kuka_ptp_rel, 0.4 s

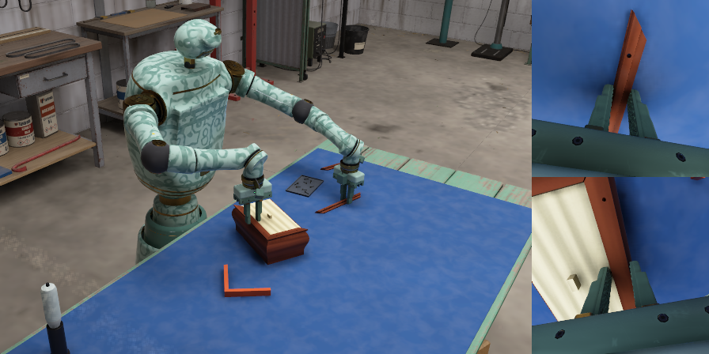R joints 98 42 -98 103 114 -96 118, 504 -195 105, 1 1 -100, -48 -88 -2, 25. L joints 75 27 -70 59 99 -101 -46, 617 247 12, 0 0 -100, 96 -28 0, 20. Torso joints 260. Base. Camera 1428 -1550 1087, -48 75 -45, 83 55 2

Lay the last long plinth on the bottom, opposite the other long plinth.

R: PTP_REL {A1 4.22, A2 2.60, A3 2.89, A4 2.25, A5 6.93, A6 -1.65, A7 -2.04}
R: GRIP(36.3)
L: PTP_REL {A1 2.98, A2 3.47, A3 1.12, A4 7.29, A5 6.92, A6 -5.80, A7 9.10}
L: GRIP(14.2)
